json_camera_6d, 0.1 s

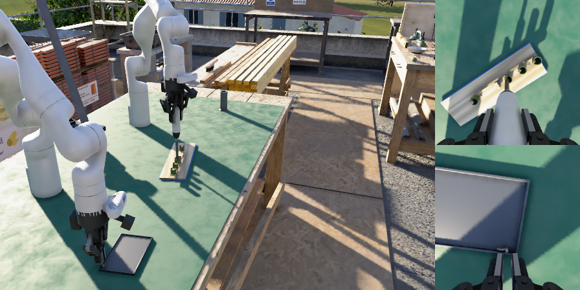R -297 273 964, -1 91 42, -3 42 -91, 9. L -152 -108 1396, -1 91 41, -61 32 -72, 32. Camera 702, 1 -91 -42
{"right": {"position": [-0.297, 0.273, 0.964], "rotation": [0.999, 0.027, -0.024, -0.033, 0.417, -0.908], "gripper": 0.009}, "left": {"position": [-0.152, -0.108, 1.396], "rotation": [0.791, 0.260, -0.554, -0.612, 0.319, -0.724], "gripper": 0.032}}

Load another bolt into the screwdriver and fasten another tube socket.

{"right": {"position": [-0.297, 0.273, 0.964], "rotation": [0.999, 0.027, -0.024, -0.033, 0.417, -0.908], "gripper": 0.009}, "left": {"position": [-0.152, -0.109, 1.395], "rotation": [0.791, 0.261, -0.553, -0.611, 0.319, -0.724], "gripper": 0.000}}
